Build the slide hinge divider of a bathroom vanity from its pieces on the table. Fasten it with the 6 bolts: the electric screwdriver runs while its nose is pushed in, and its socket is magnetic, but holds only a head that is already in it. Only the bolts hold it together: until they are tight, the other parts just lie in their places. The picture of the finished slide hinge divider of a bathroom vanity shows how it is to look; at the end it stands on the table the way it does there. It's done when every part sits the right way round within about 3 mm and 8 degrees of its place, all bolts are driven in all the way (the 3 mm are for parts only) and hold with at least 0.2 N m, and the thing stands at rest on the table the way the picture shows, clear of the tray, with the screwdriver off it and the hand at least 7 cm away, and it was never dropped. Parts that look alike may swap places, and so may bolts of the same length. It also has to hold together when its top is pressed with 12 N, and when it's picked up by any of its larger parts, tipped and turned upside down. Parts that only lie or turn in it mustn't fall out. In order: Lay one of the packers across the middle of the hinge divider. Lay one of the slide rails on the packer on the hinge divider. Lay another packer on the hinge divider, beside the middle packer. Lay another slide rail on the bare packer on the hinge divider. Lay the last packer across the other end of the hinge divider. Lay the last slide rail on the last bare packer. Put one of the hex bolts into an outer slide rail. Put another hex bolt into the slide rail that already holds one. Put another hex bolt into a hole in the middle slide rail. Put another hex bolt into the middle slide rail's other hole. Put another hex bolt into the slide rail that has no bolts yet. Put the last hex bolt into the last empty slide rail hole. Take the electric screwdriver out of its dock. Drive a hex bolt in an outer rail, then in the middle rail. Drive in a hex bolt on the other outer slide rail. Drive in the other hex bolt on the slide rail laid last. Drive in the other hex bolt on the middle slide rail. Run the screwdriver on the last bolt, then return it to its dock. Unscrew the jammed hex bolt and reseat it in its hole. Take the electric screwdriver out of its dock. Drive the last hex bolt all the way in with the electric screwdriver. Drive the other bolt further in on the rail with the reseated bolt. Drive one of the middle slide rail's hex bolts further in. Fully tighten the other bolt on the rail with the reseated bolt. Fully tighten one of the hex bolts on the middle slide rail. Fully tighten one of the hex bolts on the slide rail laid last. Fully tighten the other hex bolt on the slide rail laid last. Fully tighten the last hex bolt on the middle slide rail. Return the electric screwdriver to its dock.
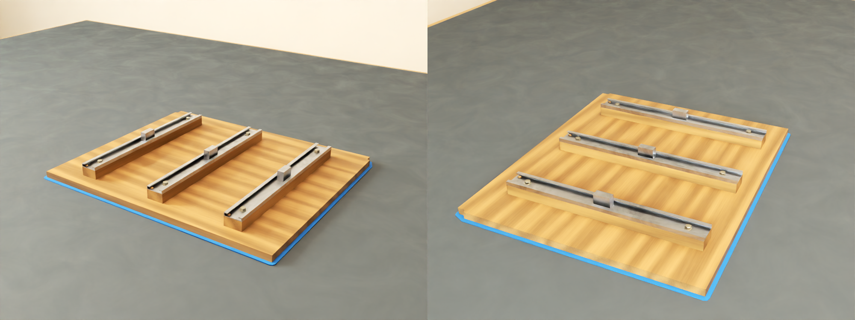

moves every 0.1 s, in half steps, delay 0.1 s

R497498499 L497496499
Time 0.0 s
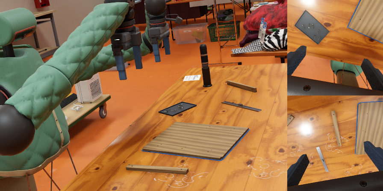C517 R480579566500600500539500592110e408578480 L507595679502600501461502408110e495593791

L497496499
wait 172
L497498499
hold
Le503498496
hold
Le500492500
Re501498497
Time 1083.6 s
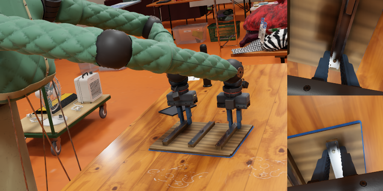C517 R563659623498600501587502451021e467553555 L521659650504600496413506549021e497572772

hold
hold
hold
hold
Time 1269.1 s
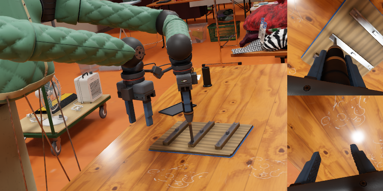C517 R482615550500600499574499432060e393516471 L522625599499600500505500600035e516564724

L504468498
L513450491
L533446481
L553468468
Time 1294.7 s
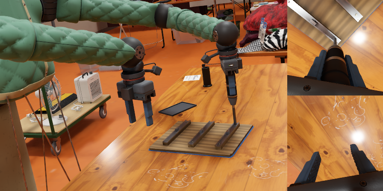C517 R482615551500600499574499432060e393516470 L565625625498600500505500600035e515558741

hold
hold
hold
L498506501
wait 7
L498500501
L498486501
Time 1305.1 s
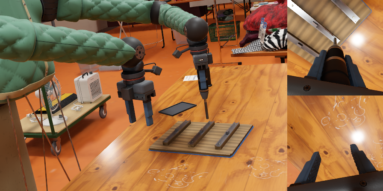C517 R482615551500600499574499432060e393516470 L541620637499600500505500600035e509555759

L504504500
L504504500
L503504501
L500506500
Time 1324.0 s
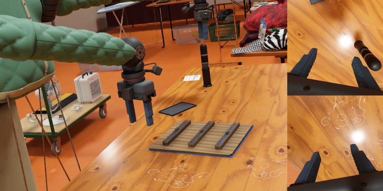C517 R482615551500600499574499432060e393516470 L559595746493599488482510598070e459529823

L487490386491480509500
L488492389493480508500e559528457
L488496387493478508500
L487496386491478509500
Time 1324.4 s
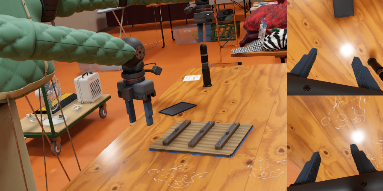C517 R482614551500600499574499432060e393516471 L557595725489598482468513594070e467534817

L485498387491480509500
L487496390492482511500
L486494388492480511500
L486496393492480511500e555530441
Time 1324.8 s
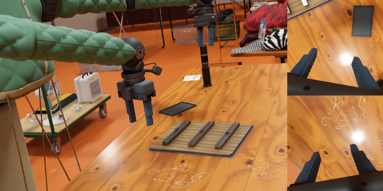C517 R482615551500600499574499432060e393516471 L554595698485595474452516586070e480541805

L486496393494480510500
L488494392494480510500
L487496390493482513500
L489496391493482513500e555530427
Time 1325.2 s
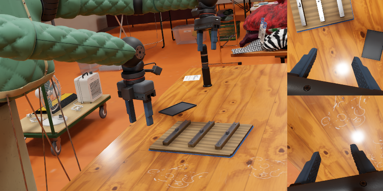C517 R482615551500600499574499432060e393516471 L552595678482593468440515578070e487545797

L490502393495480512500
L491524403495480512500
L492550423493482513500
L496580457493482513500
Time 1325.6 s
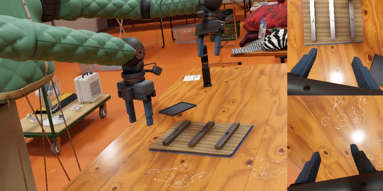C517 R482615551500600499574499432060e393516471 L550597655479590462428512568070e496552784

L495598482494480514500e500546478
L496604497496482513500
L494596501495484512500
L493584499497486511500
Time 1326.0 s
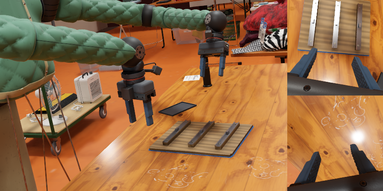C517 R482614551500600499574499432060e393516471 L550617649475586455418507557070e496560780

L496562500497488508500
L497542499498492505500
L497526499499496503500
L498516496
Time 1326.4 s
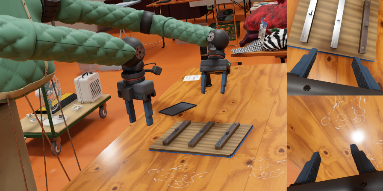C517 R482615551500600499574499432060e393516471 L549632649473583451414502550070e494567779

L498512496500498500500
L497508499
L496506500501498502500e509504487
hold
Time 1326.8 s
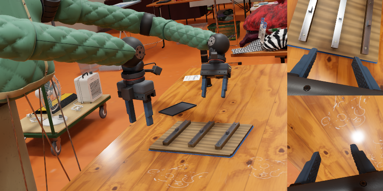C517 R482615551500600499574499432060e393516471 L549635648473583450413501549070e493569779

L499498498500500500500
L497498499
hold
hold
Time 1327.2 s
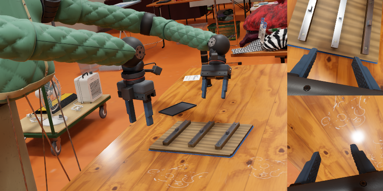C517 R482615551500600499574499432060e393516471 L549636648473582450413501549070e494568779

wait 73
L500490504
L505474518
L513456534
L517440547
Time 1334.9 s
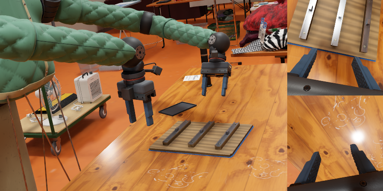C517 R482615551500600499574499432060e393516471 L550632652473582450413501549070e493566781

L520432553
L517436547
L516446539
L510460529
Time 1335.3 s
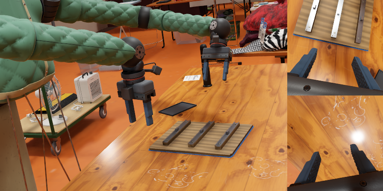C517 R482614551500600499574499432060e393516471 L554620661473582450413501549070e491561786

L505474518e505490497
L500486509
L498494501
hold
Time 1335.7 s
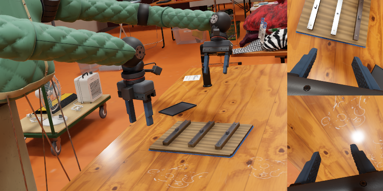C517 R482615551500600499574499432060e393516471 L556616665473582450413501549070e490558789

hold
hold
hold
hold
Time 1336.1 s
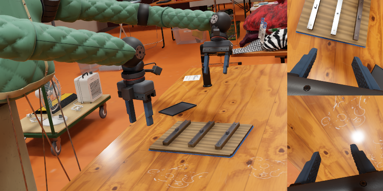C517 R482615551500600499574499432060e393516471 L556616665473582450413501549070e490558789

hold
hold
hold
hold
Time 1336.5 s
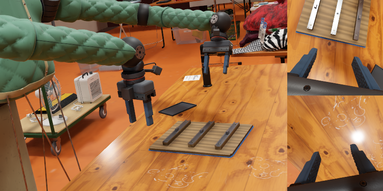C517 R482614551500600499574499432060e393516471 L556616665473582450413501549070e490558789

done
